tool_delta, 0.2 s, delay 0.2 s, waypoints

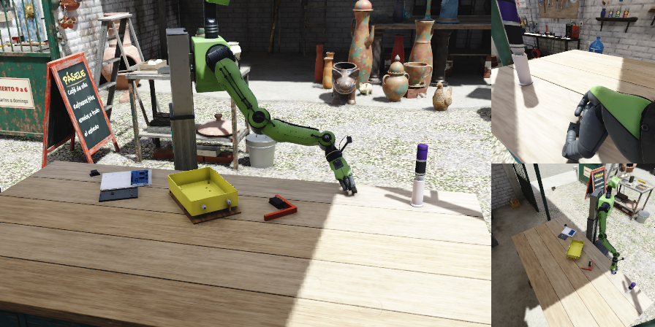R 400 819 1778, 47 88 -5, -7 -2 -100, 19, tips 17 23 107, 17 70 108, 6 43 74, -10 40 66. Base. Camera 1590, -1 37 93, 100 3 0

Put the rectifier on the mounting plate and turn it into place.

R522506459501500500501t500500500i500500500m500500500r500500500 B500500500
